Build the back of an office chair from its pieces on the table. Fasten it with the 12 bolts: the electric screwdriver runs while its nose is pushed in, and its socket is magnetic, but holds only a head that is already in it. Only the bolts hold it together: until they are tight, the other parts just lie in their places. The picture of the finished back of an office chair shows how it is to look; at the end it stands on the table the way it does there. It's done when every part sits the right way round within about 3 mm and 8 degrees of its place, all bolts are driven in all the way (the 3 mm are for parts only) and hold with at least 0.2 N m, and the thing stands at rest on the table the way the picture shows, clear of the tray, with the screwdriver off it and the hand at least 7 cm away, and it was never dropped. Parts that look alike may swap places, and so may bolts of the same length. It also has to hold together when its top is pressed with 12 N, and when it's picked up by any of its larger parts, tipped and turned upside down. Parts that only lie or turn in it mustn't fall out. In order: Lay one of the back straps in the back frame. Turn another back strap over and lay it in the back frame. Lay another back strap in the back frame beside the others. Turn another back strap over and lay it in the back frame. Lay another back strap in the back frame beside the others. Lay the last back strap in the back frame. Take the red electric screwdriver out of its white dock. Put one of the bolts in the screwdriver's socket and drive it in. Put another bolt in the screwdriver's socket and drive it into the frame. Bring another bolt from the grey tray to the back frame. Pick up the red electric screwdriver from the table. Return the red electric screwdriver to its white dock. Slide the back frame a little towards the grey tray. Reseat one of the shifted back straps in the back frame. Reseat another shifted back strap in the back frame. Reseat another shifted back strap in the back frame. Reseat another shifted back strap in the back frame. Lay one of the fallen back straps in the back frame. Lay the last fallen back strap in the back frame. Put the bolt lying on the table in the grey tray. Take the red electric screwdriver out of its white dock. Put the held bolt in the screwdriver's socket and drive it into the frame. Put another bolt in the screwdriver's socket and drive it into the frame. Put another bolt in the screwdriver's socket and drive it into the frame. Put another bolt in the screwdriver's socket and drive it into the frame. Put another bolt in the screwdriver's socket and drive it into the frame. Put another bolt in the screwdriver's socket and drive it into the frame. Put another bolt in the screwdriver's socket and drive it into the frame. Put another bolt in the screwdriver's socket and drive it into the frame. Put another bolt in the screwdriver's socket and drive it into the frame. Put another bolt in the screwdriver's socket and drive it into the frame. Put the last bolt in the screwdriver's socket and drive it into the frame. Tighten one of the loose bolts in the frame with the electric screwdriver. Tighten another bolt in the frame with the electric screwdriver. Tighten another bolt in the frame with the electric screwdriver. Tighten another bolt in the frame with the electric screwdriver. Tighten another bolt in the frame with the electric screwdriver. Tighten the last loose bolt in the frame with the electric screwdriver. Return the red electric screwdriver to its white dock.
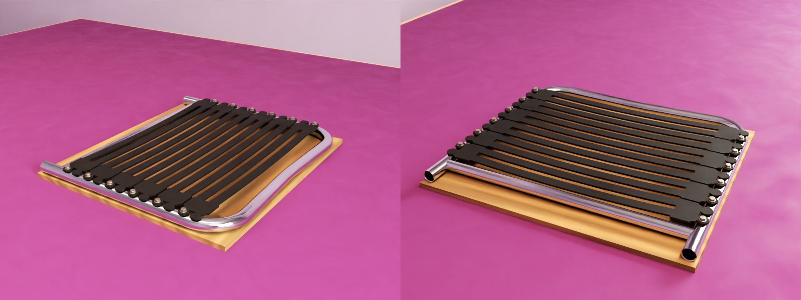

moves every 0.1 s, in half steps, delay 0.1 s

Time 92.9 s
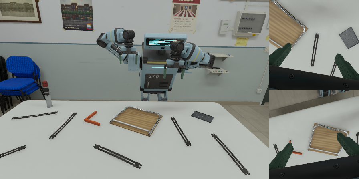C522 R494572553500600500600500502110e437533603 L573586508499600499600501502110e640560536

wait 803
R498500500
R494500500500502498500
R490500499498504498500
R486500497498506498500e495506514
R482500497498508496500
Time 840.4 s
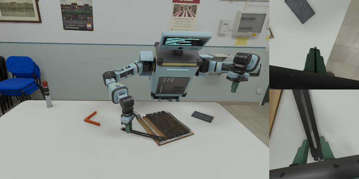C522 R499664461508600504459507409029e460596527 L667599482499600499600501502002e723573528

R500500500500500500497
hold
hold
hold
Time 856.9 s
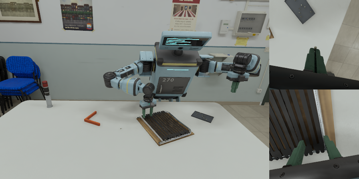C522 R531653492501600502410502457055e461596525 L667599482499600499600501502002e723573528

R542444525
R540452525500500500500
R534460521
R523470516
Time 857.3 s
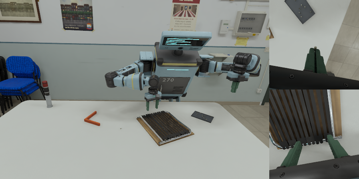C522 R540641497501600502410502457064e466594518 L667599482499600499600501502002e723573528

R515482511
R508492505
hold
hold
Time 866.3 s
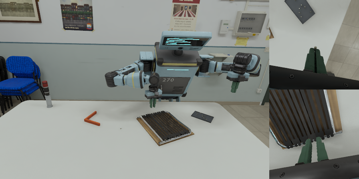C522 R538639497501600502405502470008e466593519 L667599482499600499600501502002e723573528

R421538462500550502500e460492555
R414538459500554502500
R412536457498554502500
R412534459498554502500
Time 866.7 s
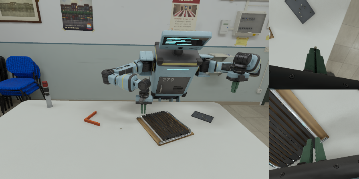C522 R520647488501600502400501509008e457592530 L667599482499600499600501502002e723572528

R411530461498554500500
R411530461498554500500
R412530459500554502500
R423524460500548502500
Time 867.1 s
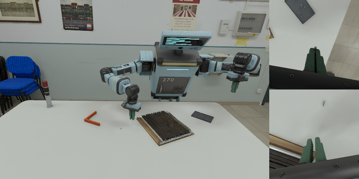C522 R500654480501600501413500549008e453592539 L667599482499600499600501502002e723572528

R435518463498542500500
R452512474498532500500
R469508482500520502500
R483504491500510502500
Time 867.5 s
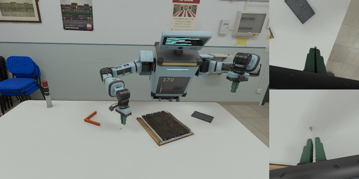C522 R487658473501600501430500572008e452592540 L667599482499600499600501502002e723572528

hold
R500500500
hold
hold
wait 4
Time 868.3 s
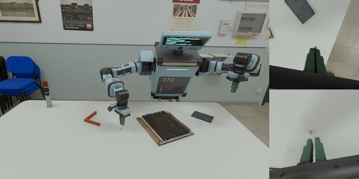C522 R486658472500600500432500574008e452592540 L667599482499600499600501502002e723572528

R500504498
R502510496
R504516494
R503522492e505502490
R501524492
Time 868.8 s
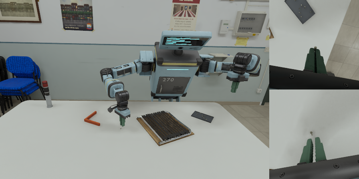C522 R486660471500600501432500574008e453593539 L667599482499600499600501502002e723572528

R500522494
R500518496
R500510498
R500506498
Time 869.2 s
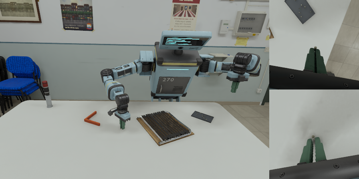C522 R486665470500600501432500574007e454594537 L667599482499600499600501502002e723572528

hold
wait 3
R500506498500498500497
hold
R500504500
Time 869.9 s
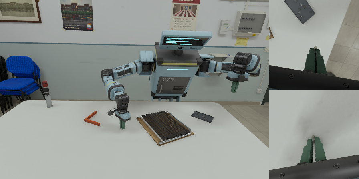C522 R486665470500600500432500573004e454594537 L667599482499600499600501502002e723572528

R500502500
hold
R500502500500502500497
hold
hold
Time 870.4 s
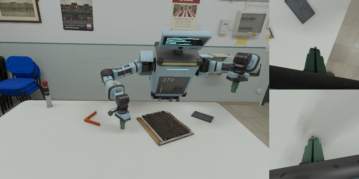C522 R486665470500600500432500573002e454594537 L667599482499600499600501502002e723572528

R500502500502500500505
hold
hold
Re500510504
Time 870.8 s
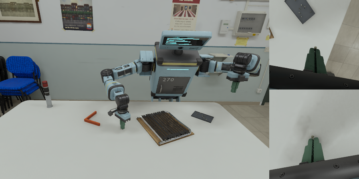C522 R486665470500600501432499573002e454594537 L667599482499600499600501502002e723572528

hold
hold
hold
hold
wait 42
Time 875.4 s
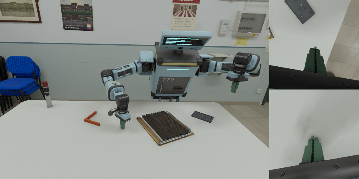C522 R486665470500600501432500573002e454596537 L667599482499600499600501502002e723572528

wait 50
R500500500500500500490
R500494500
R500484502
R500466502
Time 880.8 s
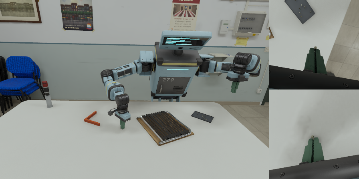C522 R486664470500600501432500573002e454595537 L667599482499600499600501502002e723572528

R502454502
R502444502
R502444500
R502456500
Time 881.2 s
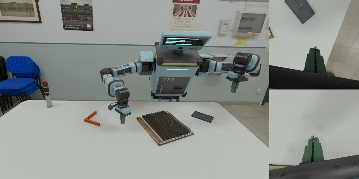C522 R487653470500600500432500573002e453593538 L667599482499600499600501502002e723572528

R502470500
R500486500
hold
hold
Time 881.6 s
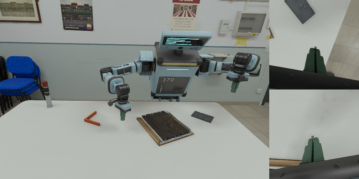C522 R487648470500600501432500573002e453591538 L667599482499600499600501502002e723572528

R500500500
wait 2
B500502500
B499508500
B498514500
B497520500
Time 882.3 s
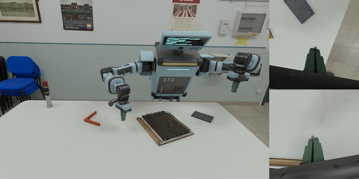C522 R488648470500600501432500573002e454591538 L669599482500600499600500502002e724572528

B496525500
B496529500
B495533500
B495534500
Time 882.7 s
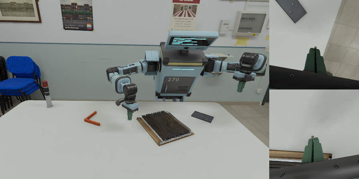C522 R500648472500600501432500573002e464591540 L680599484499600499600501502002e735572530

B495534500
B495533500
B496531499
B496528499
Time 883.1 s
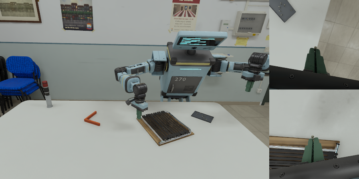C522 R516648475500600501432500573002e480591543 L696599487499600499600501502002e750572533

B497523500
B497518501
B498513500
hold
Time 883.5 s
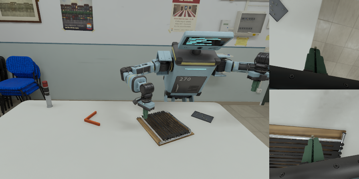C522 R525648476500600501432499573002e490591544 L706599488499600499600501502002e761572534

hold
hold
hold
hold
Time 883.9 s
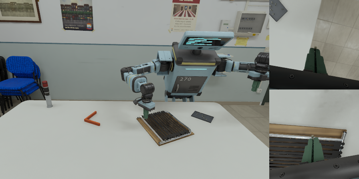C522 R525648476500600501432500573002e492591545 L706599488499600499600501502002e762572534

hold
hold
hold
hold
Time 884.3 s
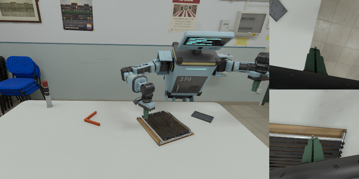C522 R526648477500600501432500573002e492591545 L706599488499600499600501502002e762572534

hold
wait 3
R508500503500498500500
R523500506500494500500
R543502509500488500500
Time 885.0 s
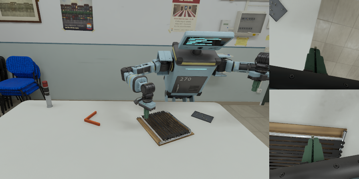C522 R527648477500600501431500573002e492591545 L706599488499600499600501502002e762572534

R561502513500484500500
R578502520500478500500
R592504525500474500500
R598504526500472500500
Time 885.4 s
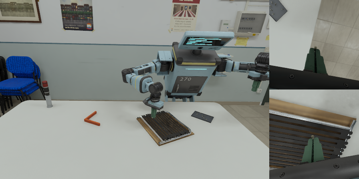C522 R542648481500600500421500562002e494593541 L706599488499600499600501502002e762572534

R598504524502472500500
R598502520502472500500e536516449
R600500520500472500500
R600498522500472498500
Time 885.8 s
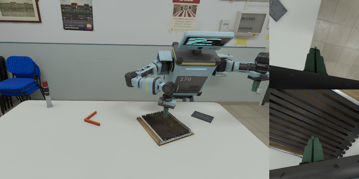C522 R564649486499600501410499543002e501597532 L706599488499600499600501502002e762572534

R600500524500472498500
R600502524500472500500
R602502524500472500500
R600500522500472500500e574512446
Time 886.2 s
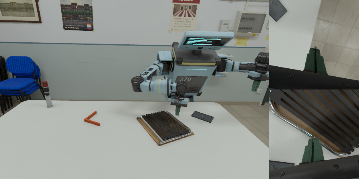C522 R586649491499600501403499523002e513602519 L706599488499600499600501502002e762572534

R600502522500472500500
R600502524500472498500
R601502528500472498500
R602504526500472500500
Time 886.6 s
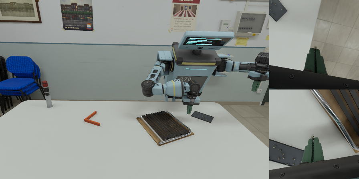C522 R609649496500600501400500501002e531605508 L706599488499600499600501502002e762572534

R604512526500472500500
R602516526500472498500
R598518526500472498500
R588516521500474500500
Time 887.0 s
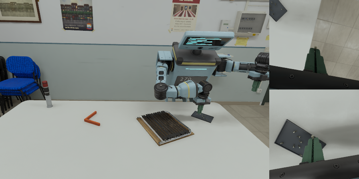C522 R631652502499600501402500480002e553608502 L706599488499600499600501502002e762572534

R576512516500478500500
R557510511500484498500
R539510509500488498500
R518508505
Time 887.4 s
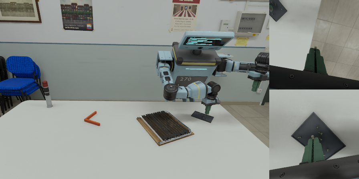C522 R646655506499600501406500465002e570609501 L706599488499600499600501502002e762572534

R506502502
hold
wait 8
R500502500
R500506500
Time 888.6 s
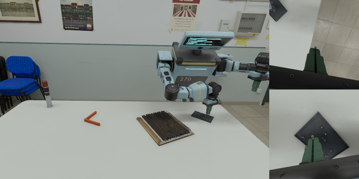C522 R648656506500600501407500464002e572609501 L706599488499600499600501502002e762572534

R502510498
R502516494500498500500
R502522494
R502526494
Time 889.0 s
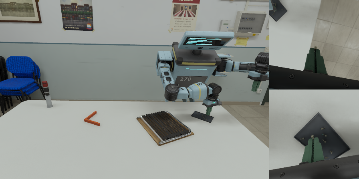C522 R648658505499600501407500463002e572610502 L706599488499600499600501502002e762572534

R502526494
R502522496
R502516498498500500500
R502510500
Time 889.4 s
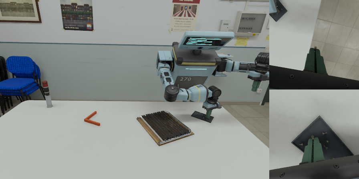C522 R648663504499600501407500463002e572612503 L706599488499600499600501502002e762572534

R500506500
hold
hold
hold
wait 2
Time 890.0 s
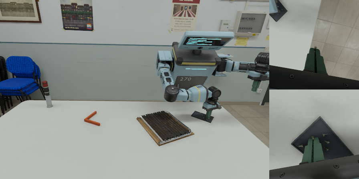C522 R649664504499600500407499463002e572613503 L706599488499600499600501502002e762572534

R500506500502500500514
R500506500502500500507
hold
hold
R502504502
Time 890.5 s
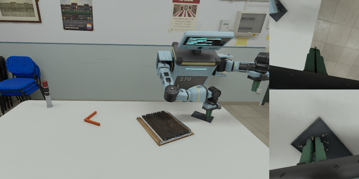C522 R648664504500600500407500463008e572613503 L706599488499600499600501502002e762572534

R500500500
R502494500
R502482500
R502468500
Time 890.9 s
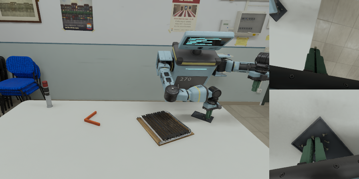C522 R649663504499600501407500463007e572612503 L706599488499600499600501502002e762572534

R502456502
R500450502
R500452500
R500458500e503470490
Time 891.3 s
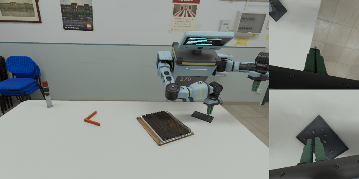C522 R649653504500600501407500463007e573609501 L706599488499600499600501502002e762572534

R500468500
R502480500e501476492
hold
R500498500
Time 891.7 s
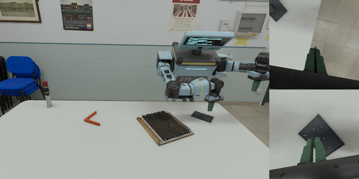C522 R649647504500600500407500463007e573603499 L706599488499600499600501502002e762572534

hold
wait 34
B500499500
B499497500
B497494500
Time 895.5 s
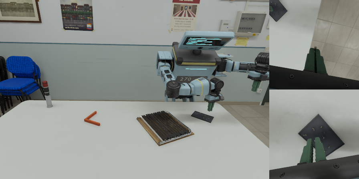C522 R649647504499600501407500463007e573602499 L706599488499600499600501502002e762572534

B496492500
B495490500
B494487500
B493485500
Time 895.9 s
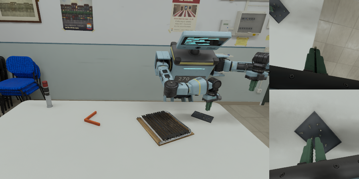C522 R645647506499600501407500463007e570602500 L702599490499600499600501502002e759572536

R498500500 B492483500
B491480501
B490478501
B489476500
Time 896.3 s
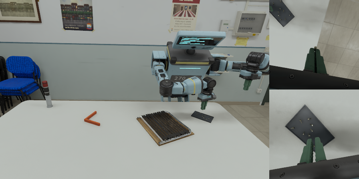C522 R637647510499600501407500462007e562602504 L694599494499600499600501502002e751572539

B488474500
B488473500
B487471500
B486469501
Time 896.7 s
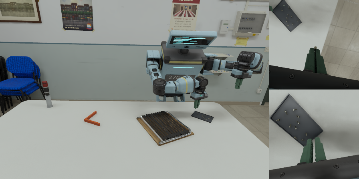C522 R625647515500600501407500463007e551602509 L682599499499600499600501502002e740572544

B485468501
B484467500
B484465500
B484464501
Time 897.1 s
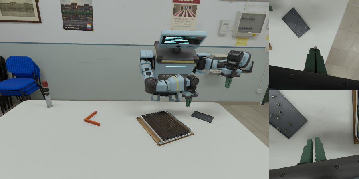C522 R610647521499600501407500462007e537602515 L668599506499600499600501502002e725572551

B483463501
B482462500
B482461500
B482461501
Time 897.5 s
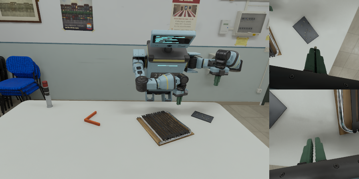C522 R594647529499600501407500462007e520602522 L651599513499600499600501502002e709572558

B482461501
B482461500
B482460500
B482460501
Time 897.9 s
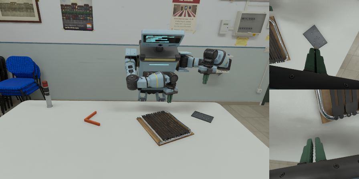C522 R576647536499600501407500462007e503602530 L634599521499600499600501503002e692572566

B482461501
B482462500
B483462500
B483462501
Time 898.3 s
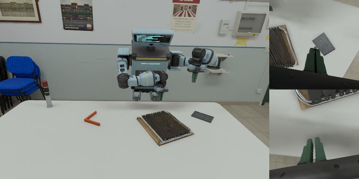C522 R559647544499600501408500462007e485602537 L616599528499600499600501503002e674572574

B483464501
B484465500
B485466500
B485467500
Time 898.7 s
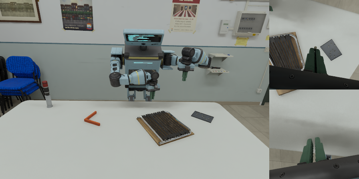C522 R543647551500600501408500462007e469602544 L600599535499600499600501503002e658572581

B485468500
B486470501
B487472501
B488474500
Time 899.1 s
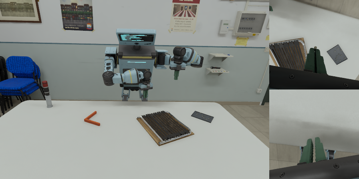C522 R529647557500600501408500462007e455602550 L586599542499600499600501503002e643572587

B489476500
B490478500
B491479500
B492481500
